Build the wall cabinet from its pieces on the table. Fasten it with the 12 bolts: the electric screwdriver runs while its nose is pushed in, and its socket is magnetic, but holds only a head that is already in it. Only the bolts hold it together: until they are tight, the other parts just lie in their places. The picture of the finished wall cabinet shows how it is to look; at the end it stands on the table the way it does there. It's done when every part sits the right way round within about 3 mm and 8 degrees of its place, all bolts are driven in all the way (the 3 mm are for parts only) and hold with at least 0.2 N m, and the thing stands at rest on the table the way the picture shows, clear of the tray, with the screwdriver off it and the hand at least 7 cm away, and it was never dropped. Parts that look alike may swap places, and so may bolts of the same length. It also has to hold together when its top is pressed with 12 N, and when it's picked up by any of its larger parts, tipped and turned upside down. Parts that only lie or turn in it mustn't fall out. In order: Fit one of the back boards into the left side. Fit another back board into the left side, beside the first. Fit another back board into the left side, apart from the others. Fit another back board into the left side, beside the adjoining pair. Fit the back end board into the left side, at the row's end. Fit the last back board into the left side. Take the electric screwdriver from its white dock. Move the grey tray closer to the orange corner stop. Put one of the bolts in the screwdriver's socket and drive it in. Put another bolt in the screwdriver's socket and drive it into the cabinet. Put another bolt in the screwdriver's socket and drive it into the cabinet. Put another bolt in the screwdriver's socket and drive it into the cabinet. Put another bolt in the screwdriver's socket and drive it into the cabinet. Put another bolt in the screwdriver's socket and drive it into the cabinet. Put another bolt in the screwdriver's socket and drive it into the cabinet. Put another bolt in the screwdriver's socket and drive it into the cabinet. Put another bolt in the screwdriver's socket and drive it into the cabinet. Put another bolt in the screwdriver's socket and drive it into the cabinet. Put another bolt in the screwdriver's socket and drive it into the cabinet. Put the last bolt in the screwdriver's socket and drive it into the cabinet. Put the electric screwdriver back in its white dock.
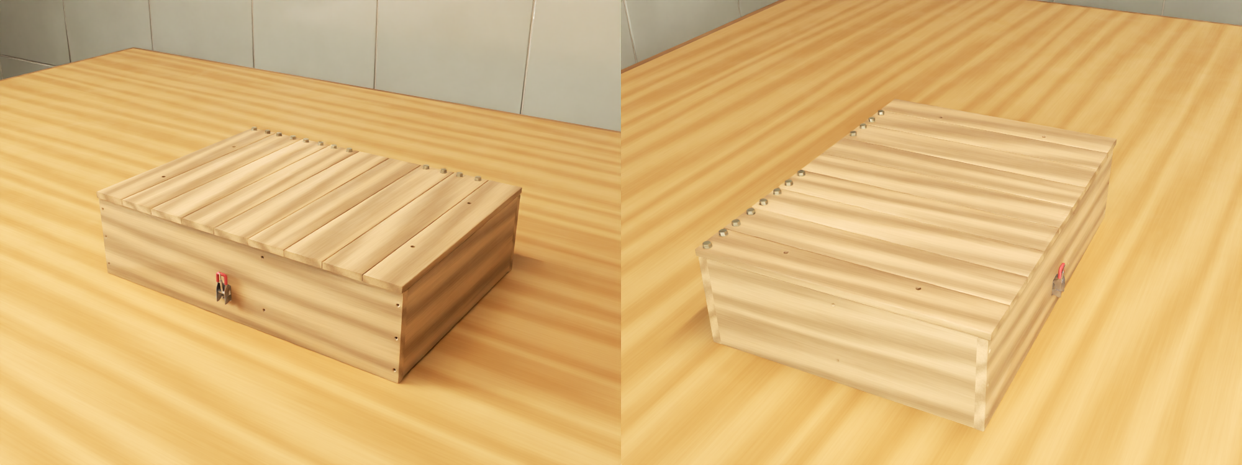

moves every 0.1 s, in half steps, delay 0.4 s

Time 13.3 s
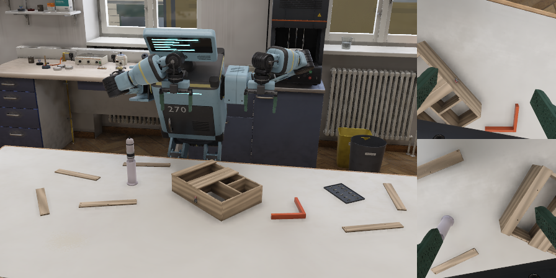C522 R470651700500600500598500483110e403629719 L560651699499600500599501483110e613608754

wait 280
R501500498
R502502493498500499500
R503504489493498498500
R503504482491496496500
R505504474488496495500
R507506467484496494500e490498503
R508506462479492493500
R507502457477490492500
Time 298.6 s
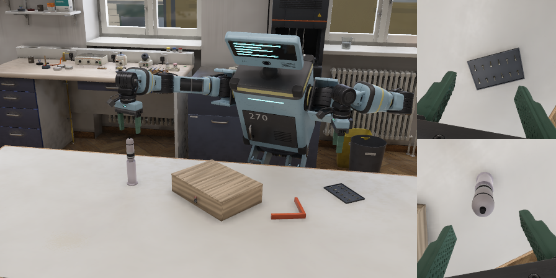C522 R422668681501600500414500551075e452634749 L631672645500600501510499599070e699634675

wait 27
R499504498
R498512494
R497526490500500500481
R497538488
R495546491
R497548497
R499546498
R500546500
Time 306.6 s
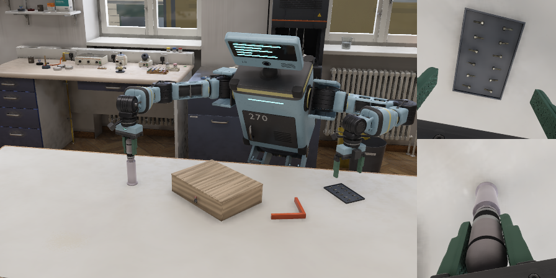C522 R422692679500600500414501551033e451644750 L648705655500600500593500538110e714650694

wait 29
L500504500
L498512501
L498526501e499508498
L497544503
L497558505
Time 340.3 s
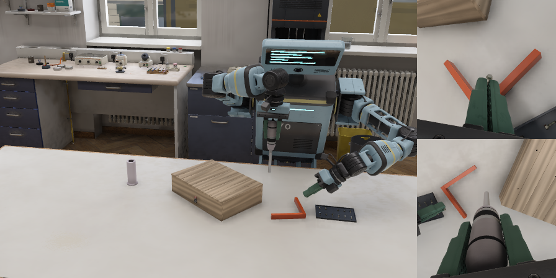C522 R561651620500600500404500527033e510616674 L593707618424562519559553561002e700667648

L439480505547490512500
L460490507529494507500
L477496506
L487498506
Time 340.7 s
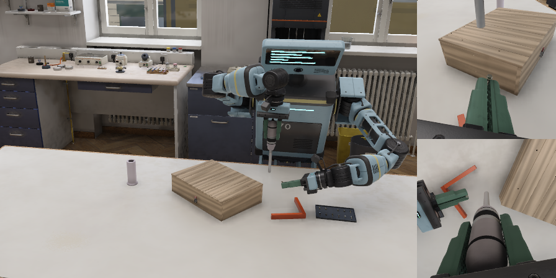C522 R561651620500600500404500527033e510616674 L571697617407527526532521592002e685678647

L495500504500500500500
hold
hold
hold
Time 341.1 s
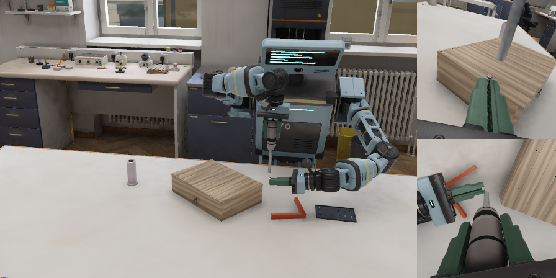C522 R561651620500600500404500527033e510616674 L561694618405515526526500597002e678681646

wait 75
R499504498
R499512496
R498518494
R500520494
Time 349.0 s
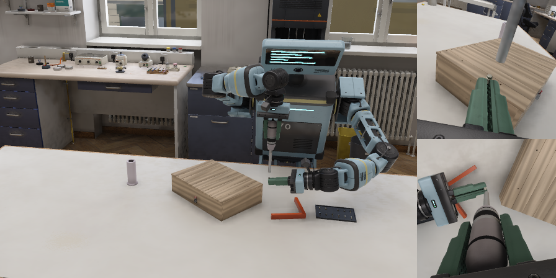C522 R561651620500600500404500527033e510616674 L561694618405515526526500597002e677681646

R501516496 L500498500
R499510498
R500508500
R502512499
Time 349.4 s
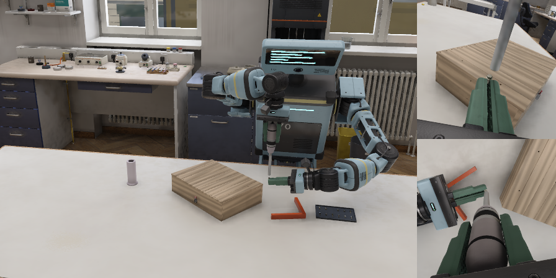C522 R561654619500600500404500527033e510617674 L561694618405515526526500597002e677681646

R504514501
R504512501
R504510501
hold
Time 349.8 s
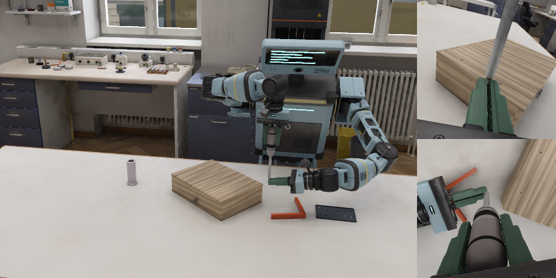C522 R561657618500600500404500527033e510619673 L561694618405516526526500597002e677681646

hold
hold
R500504500
R500500500
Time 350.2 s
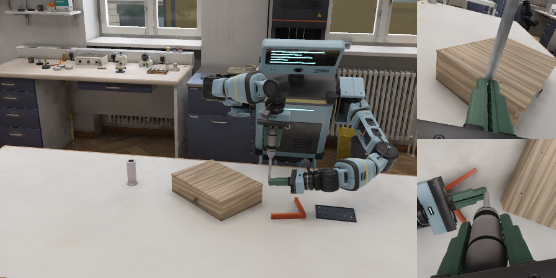C522 R561658618499600500404499527033e510619673 L561695618405516526526500597002e677681646

R500500500
hold
hold
hold
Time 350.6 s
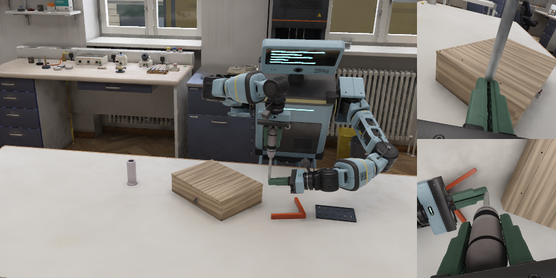C522 R561658618499600500404499526033e510619673 L561694618405516526526500597002e677681646

hold
hold
hold
hold
hold
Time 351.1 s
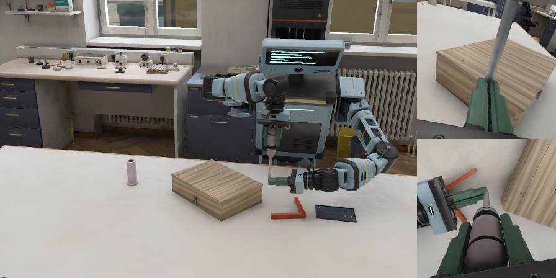C522 R561657618500600500404500527033e510619673 L561694618405515526526500597001e677681646

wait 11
L500498500500500500515
L500498500500500500511
hold
hold
hold
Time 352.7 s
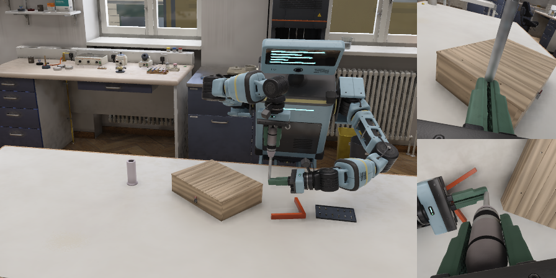C522 R561657618500600500404500527033e510619673 L561694618405515526526500597002e677681646

R501496502
hold
hold
R500496500 L502500499
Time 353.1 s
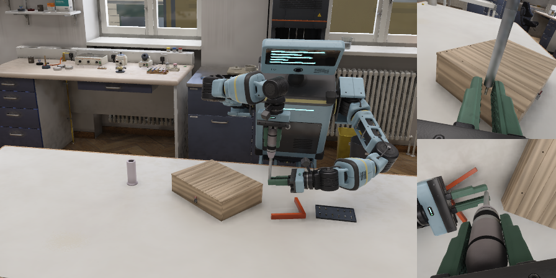C522 R561658618500600500404500527033e510620673 L561694618405515526526500597013e677681646

R500488500 L510500497
R500480500 L520500497495502497500
R498470499 L533500493481502491500
R486468496 L545506490463506479496
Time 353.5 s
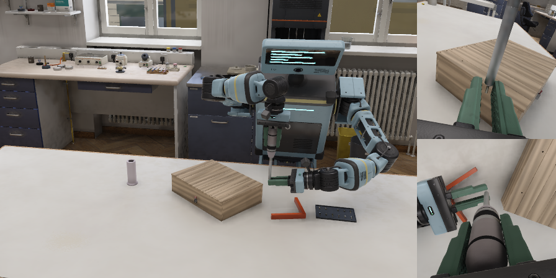C522 R561658618500600500404500527033e510620673 L561694618405515526526500597013e677681646

R464480489 L559518488441514467500
R440498479 L568530489428522458500
R420516472 L576540489425530452500
R407524472 L582544488426538450500e525422493
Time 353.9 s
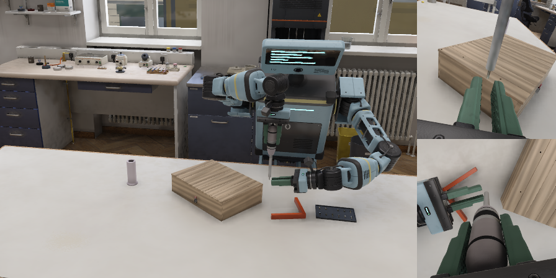C522 R561654618500600500404500527033e511618673 L565694617405520525527505596013e681679646

R403530473 L584544489432544448500
R403530471 L584540489439550446500
R405528470 L588540488445556443500
R411526473 L586540487452560441500e481448493
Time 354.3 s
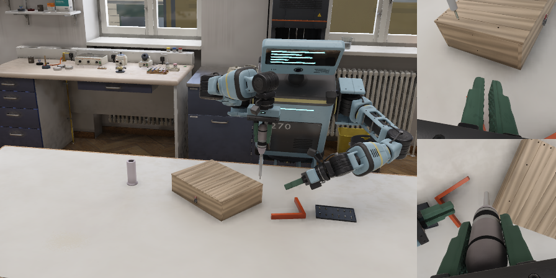C522 R549653614500600500404500527033e506619675 L579700615420557519547540579007e689664643

R428524479 L574542490463560440500
R448520483 L558538492470556444500
R473518491 L536536496479544456500
R488512495 L516532498490528470500
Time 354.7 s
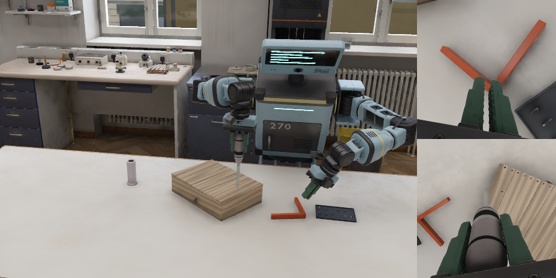C522 R528660608500600500404500527033e499624677 L598709612455589507585541532007e691651642

R498508499 L504524501
L499514502499504496500
R502500501
hold
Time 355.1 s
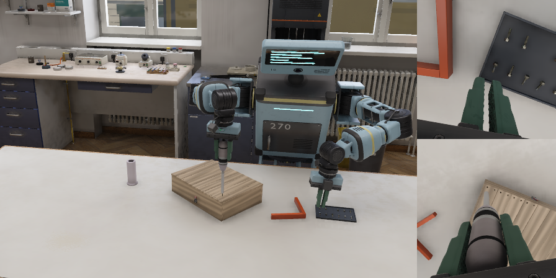C522 R516665605500600500404500527033e497627677 L610717610493600495599507488007e684644641

L500500500
hold
hold
R500498500
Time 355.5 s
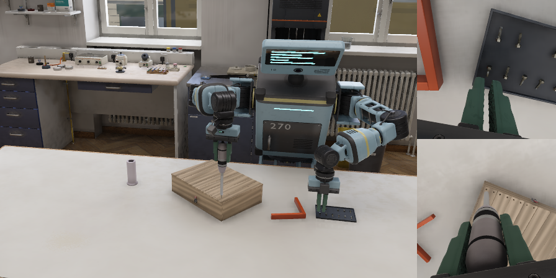C522 R516667604500600500404500527033e497628677 L611721610499600493598500482007e681645640

hold
hold
hold
hold
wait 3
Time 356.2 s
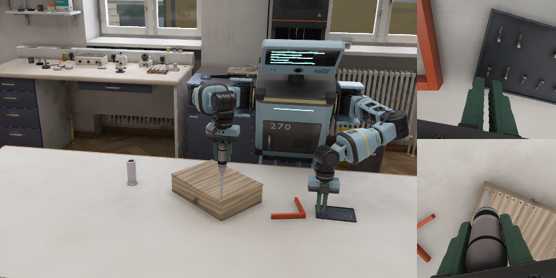C522 R516667604500600500404500527033e497628677 L611721610499600493598500482007e681645640

hold
hold
hold
hold
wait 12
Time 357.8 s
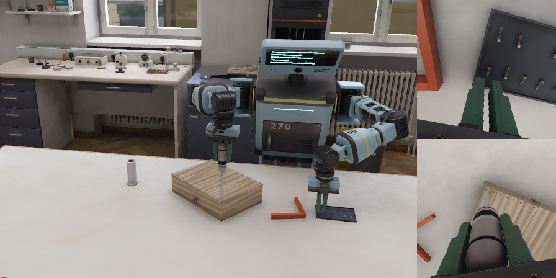C522 R516667604500600500404500527033e497628677 L611721610499600493598500482007e681645640

hold
hold
hold
hold
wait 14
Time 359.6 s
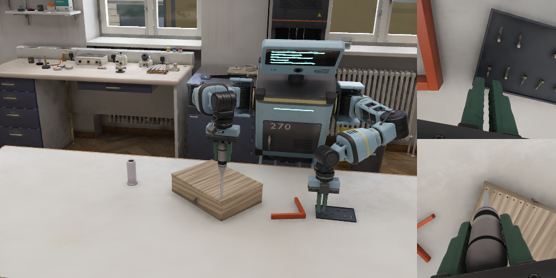C522 R516667604500600500404500527033e497628677 L611721610499600493598500482007e681645640

hold
hold
hold
hold
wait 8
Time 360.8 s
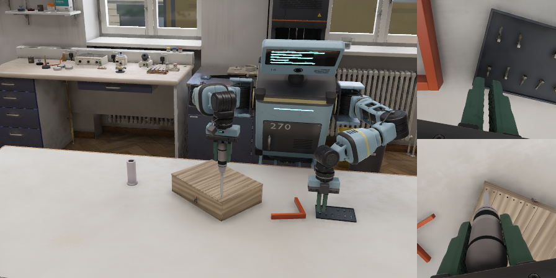C522 R516667604500600500404500527033e497628677 L611721610499600493598500482007e681645640

hold
hold
hold
hold
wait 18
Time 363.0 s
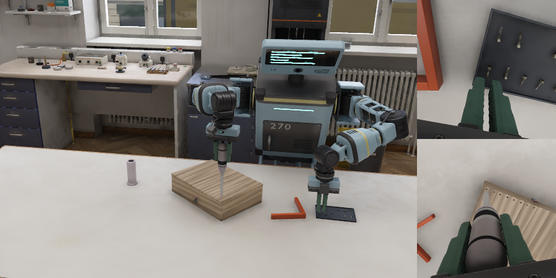C522 R516667604500600500404500527033e497628677 L611721610499600493598500482007e681645640

hold
hold
hold
hold
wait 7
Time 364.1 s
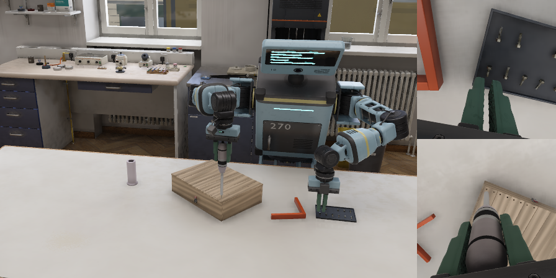C522 R516667604500600500404500527033e497628677 L611721610499600493598500482007e681645640

hold
hold
hold
hold
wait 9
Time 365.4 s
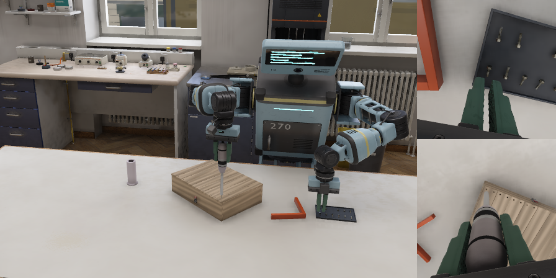C522 R516667604500600500404500527033e497628677 L611721610499600493598500482007e681645640

hold
hold
hold
hold
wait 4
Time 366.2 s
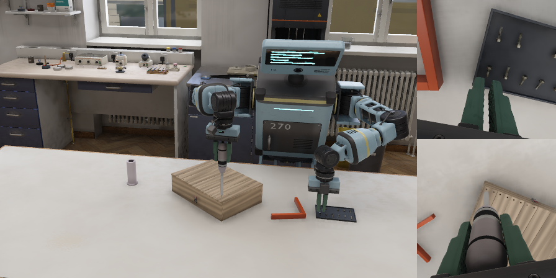C522 R516667604500600500404500527033e497628677 L611721610499600493598500482007e681645640

hold
hold
hold
hold
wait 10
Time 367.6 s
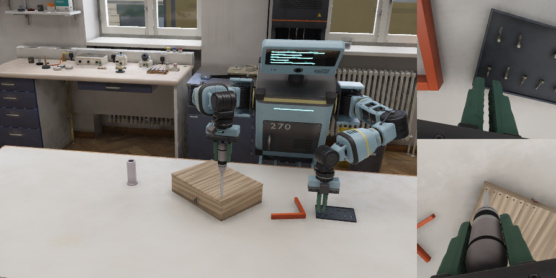C522 R516667604500600500404500527033e497628677 L611721610499600493598500482007e681645640

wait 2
R499504498 L501506502
R499512496 L501514502
R497518497 L502520501502498499500
R498514499 L504520501
R498512501 L502518501
R500510500 L501512502
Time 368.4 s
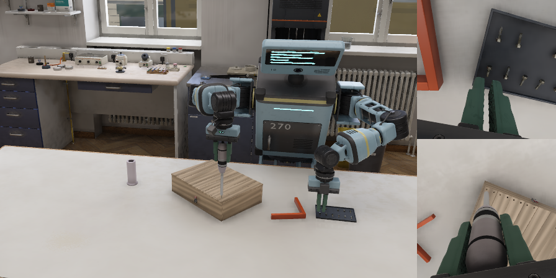C522 R516667604500600500404500527033e497628677 L611721610499600493598500482007e681645640

R500512500e498498501 L498508501
R500512500 L498506501
R500514500
R500512500
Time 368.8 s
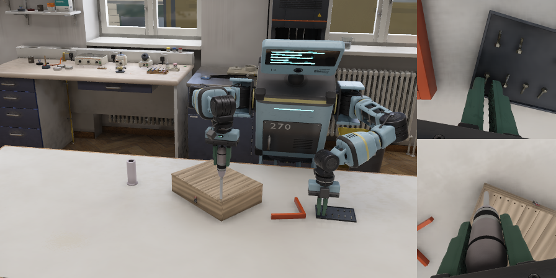C522 R515671604500600500404500527033e496630677 L611726610499600494599500483007e681648640

hold
L500504500500500500497
hold
hold
